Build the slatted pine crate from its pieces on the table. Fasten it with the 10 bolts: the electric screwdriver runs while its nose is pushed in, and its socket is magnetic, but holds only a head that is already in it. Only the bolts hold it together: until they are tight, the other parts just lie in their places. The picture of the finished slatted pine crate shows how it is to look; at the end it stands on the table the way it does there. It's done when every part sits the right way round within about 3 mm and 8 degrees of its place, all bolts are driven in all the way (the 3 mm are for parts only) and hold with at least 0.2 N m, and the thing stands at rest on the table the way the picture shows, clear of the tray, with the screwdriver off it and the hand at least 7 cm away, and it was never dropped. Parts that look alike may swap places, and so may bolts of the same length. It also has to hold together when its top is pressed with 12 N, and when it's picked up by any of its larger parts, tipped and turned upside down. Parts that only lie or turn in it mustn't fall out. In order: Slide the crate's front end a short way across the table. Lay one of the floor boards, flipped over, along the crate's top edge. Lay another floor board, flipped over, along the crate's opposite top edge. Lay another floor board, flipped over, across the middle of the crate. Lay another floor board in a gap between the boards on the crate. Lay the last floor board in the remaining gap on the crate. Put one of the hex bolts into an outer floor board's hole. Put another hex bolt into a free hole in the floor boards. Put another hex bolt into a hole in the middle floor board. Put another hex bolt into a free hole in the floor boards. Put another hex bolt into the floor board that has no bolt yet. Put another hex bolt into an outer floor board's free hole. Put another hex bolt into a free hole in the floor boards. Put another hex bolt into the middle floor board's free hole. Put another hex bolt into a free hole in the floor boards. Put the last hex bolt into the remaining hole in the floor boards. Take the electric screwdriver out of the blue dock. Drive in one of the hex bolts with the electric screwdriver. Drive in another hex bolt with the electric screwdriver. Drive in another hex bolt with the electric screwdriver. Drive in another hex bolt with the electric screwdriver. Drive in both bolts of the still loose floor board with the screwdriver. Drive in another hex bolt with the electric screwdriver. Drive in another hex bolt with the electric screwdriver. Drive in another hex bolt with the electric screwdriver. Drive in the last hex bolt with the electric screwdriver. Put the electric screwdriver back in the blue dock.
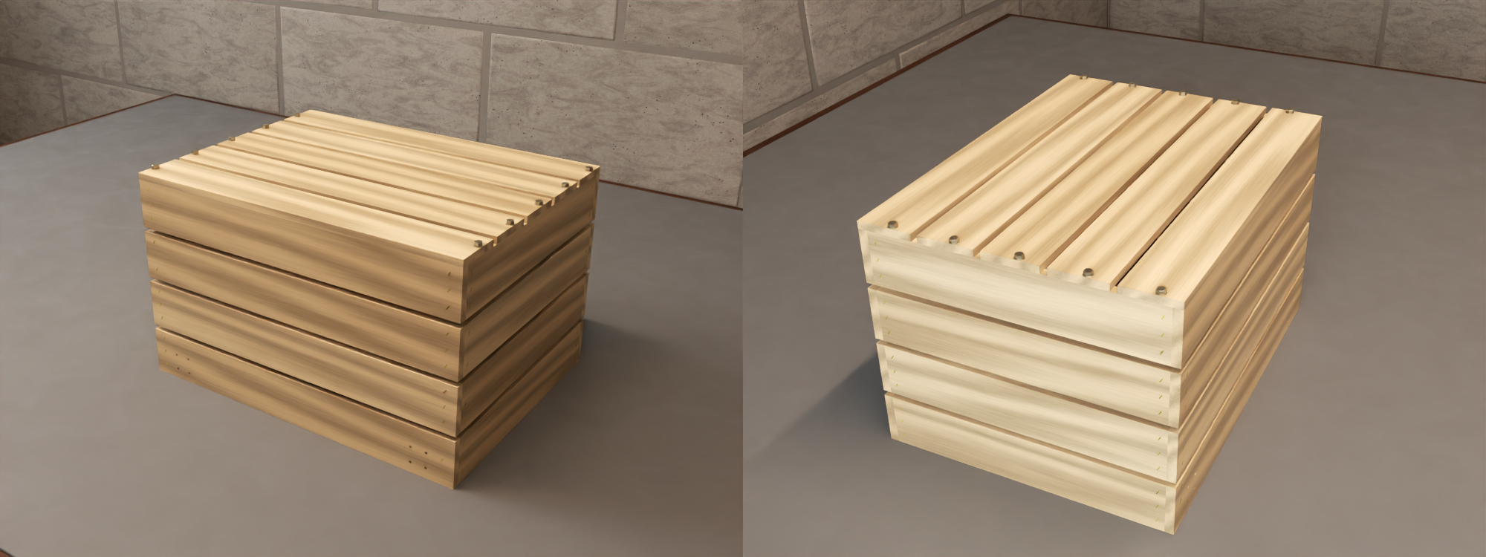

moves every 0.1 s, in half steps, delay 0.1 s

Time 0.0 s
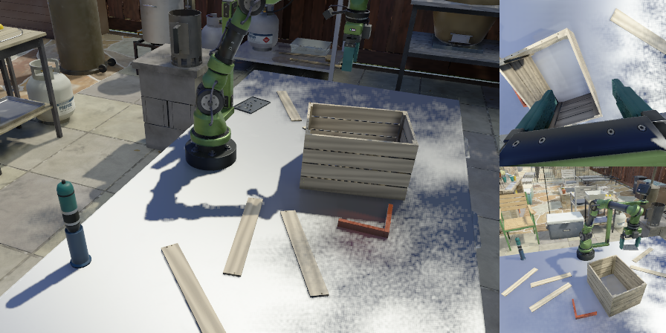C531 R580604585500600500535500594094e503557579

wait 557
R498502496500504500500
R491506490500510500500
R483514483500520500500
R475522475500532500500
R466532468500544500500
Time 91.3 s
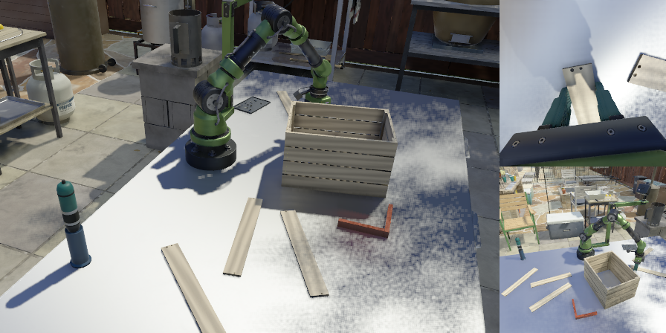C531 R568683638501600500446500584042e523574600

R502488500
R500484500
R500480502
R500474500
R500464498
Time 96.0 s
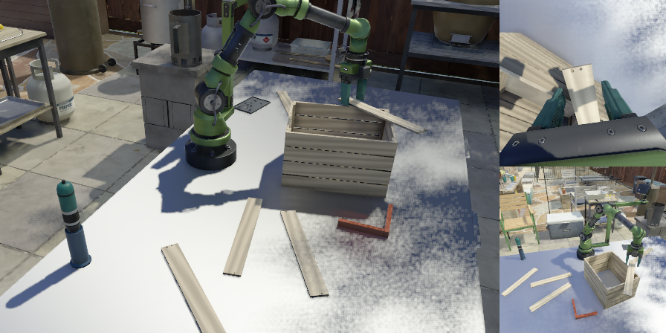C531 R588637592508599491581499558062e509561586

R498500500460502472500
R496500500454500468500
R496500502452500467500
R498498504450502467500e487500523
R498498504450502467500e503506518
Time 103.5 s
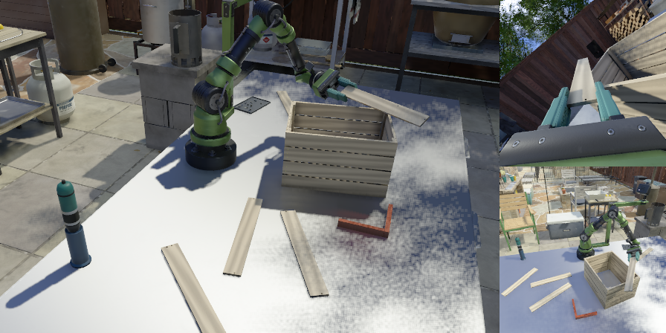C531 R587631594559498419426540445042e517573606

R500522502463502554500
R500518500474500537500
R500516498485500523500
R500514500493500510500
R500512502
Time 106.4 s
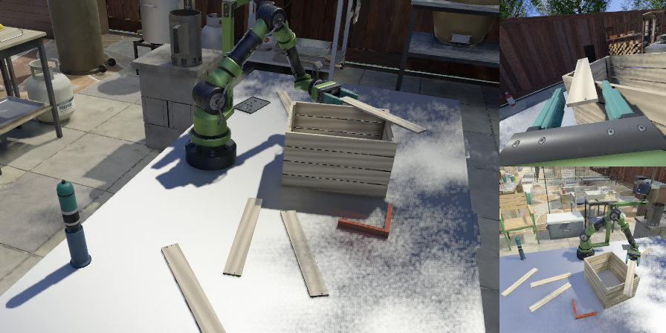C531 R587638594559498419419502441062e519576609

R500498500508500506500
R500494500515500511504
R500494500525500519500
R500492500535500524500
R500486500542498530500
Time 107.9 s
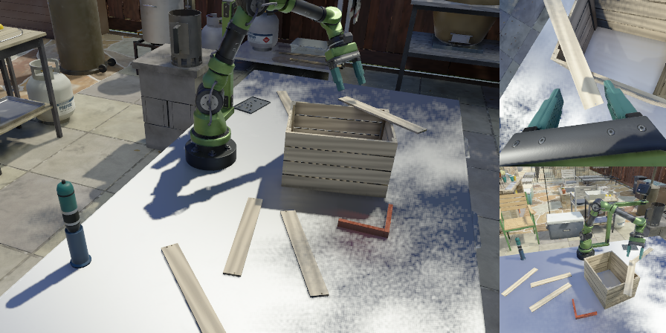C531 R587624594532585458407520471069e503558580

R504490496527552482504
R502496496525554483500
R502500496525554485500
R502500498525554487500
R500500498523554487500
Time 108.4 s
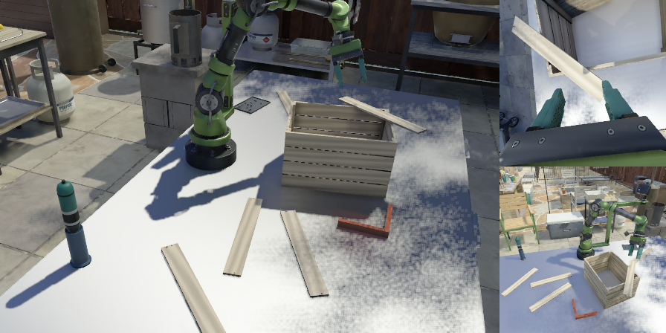C531 R588623593525591466412535531063e504558579

R500502498521556487500
R502502498521556487500
R502502498521556489500
R502500496521558489500
R502502496522558491500
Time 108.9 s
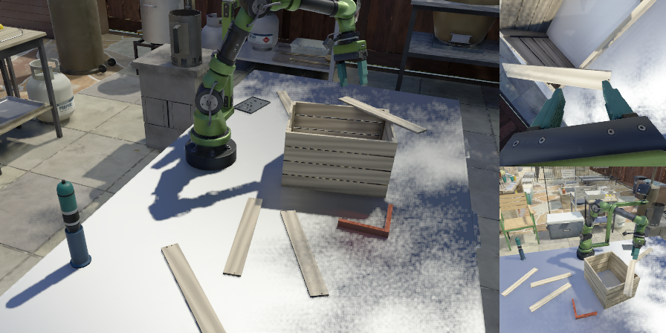C531 R588623593518595474446532578063e506559579

R502502498520558493500
R502500498518558493500
R502500500518558493500
R502500498518558495500
R502500498516558495500
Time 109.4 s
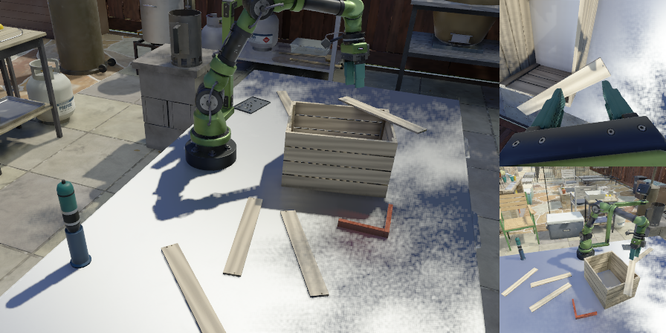C531 R588623592511598482497518598063e508560578

R502500498514560497500
R502502500514560497500
R500502498514560499500
R500500498514560499500
R500500500512560499500
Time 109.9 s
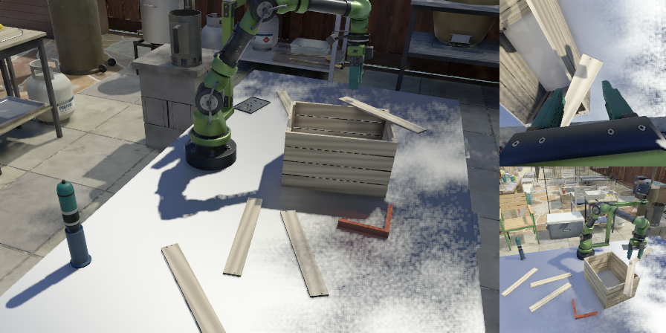C531 R589623592505599490546507588063e511561578

R502502498510558501500
R502508498510552503500
R500514500508542502500
R500518500506528502500
R500520500504516502500
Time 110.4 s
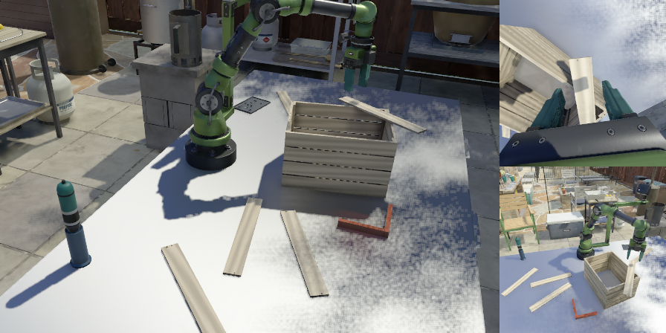C531 R589626592500600497579502561063e513562578

R498518498500508500500
R498512500
hold
hold
hold
hold
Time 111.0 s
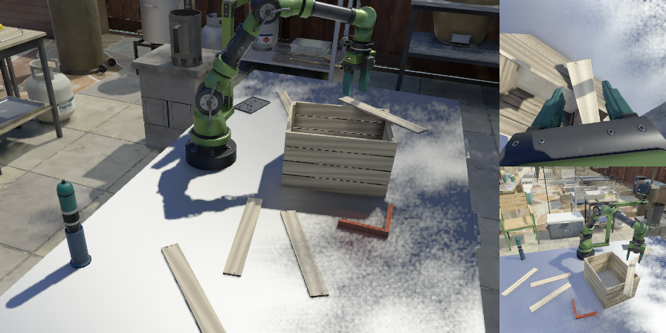C531 R588629592500600497581502558063e513562578

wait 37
R500504500
R500510500500500500493
R502520500
R502528500
R502528500
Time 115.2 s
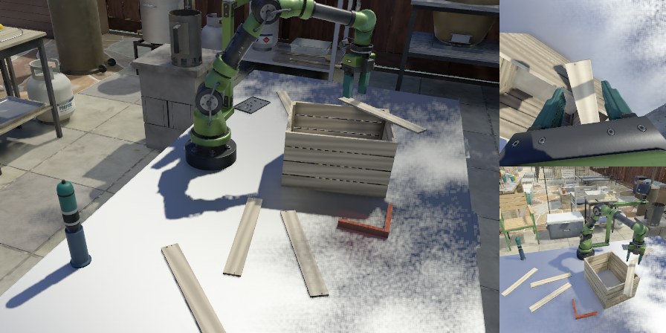C531 R589633591500600497581502558056e514563578

R502524500e506504492
R500518500
R500512500
R500504500
hold
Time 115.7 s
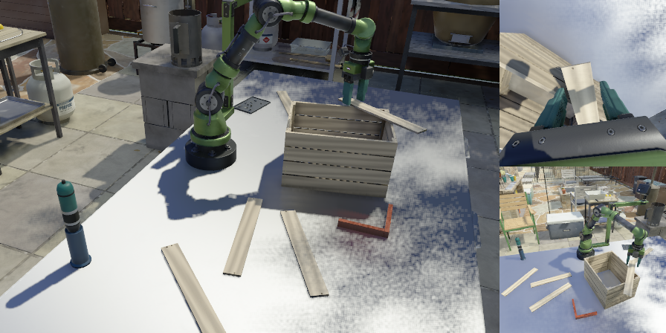C531 R589637591500600497581502558056e515563577

R500500500500500500460
R500500500500500500460
R500500500500500500460
hold
R500500500500500500460
R500500500500500500490
R500500500500500500490
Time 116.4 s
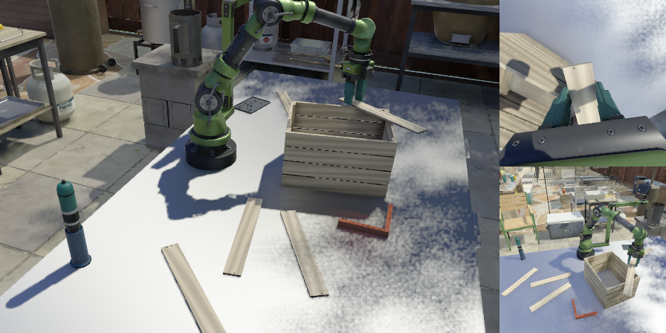C531 R589637591500600497581502558041e515563577

R500500500500500500490
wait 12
R498496500
R498492500
R500488498
R500482498
R502476500
R502472500
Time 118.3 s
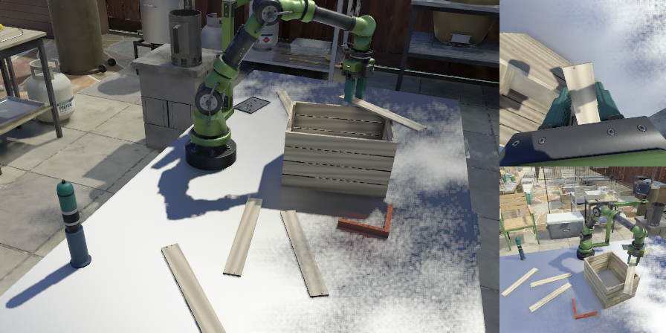C531 R589633591500600497581502558041e514563577

R500478498500502500500
R500484498500506500500
R504486496500518498500
R508484494500530498500
R510486493500542498500
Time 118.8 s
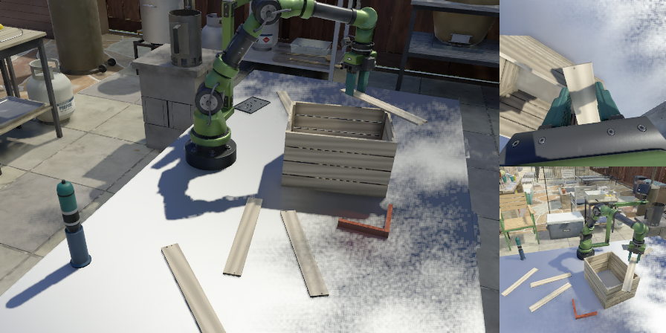C531 R589628591500600497587501550041e513563577

R510492491500550500500
R511496489500556498500
R513498487502560498500
R513500487502558498500
R513500487500558498500
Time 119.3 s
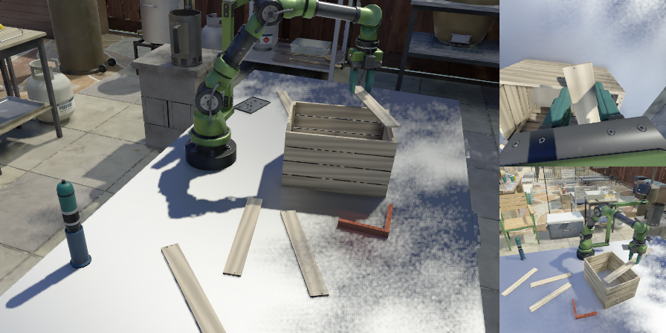C531 R592627588500600498600500502041e516564578

R513500487500560498500
R513502487500560498500
R511500485500558500500
R509500485500558500500
R511500485500560498500
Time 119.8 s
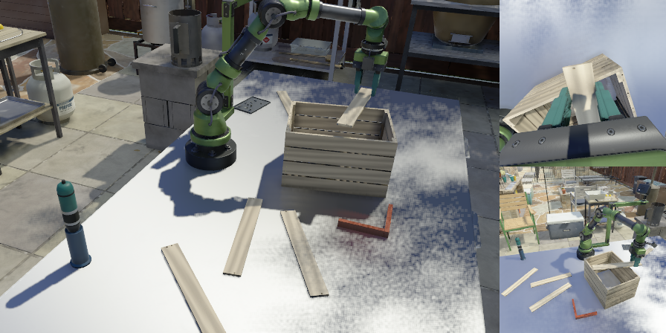C531 R596627584500600498586500449041e519566579

R513500487500560498500
R515500487500558500500
R513500487500558500500
R513500487502560500500
R513500487502560498500
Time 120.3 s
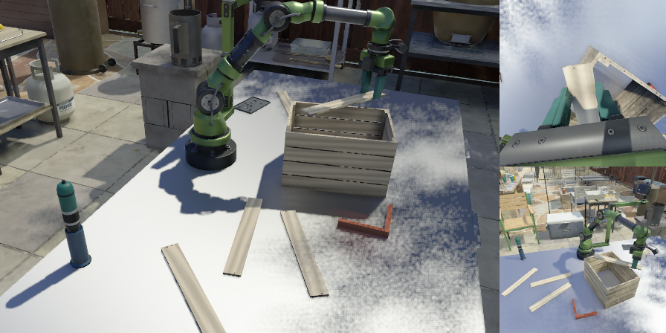C531 R599627581500600499545499411041e522569580

R513500485500558500500
R511502485500556500500
R509510487500550500500
R507516490500542500500
R506522492500528500500
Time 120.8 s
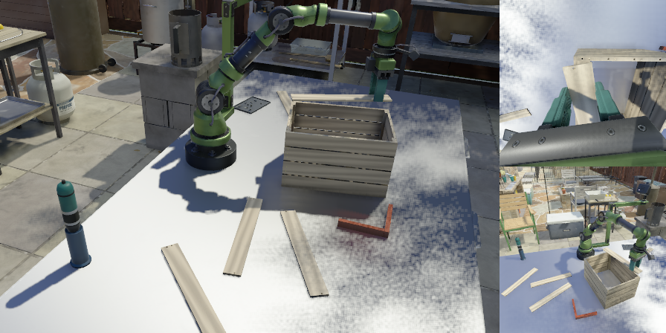C531 R603629577500600500492500400041e525572581

R504524496500516500500
R502520498500508500500
R500514498
hold
hold
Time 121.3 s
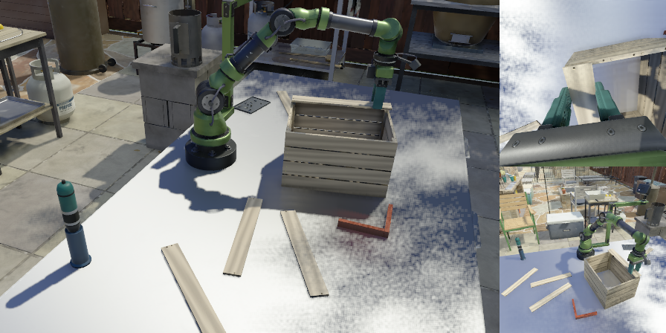C531 R603633577500600500484500401041e526572581

hold
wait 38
R498502502
R498506502
R500508502
R500510502
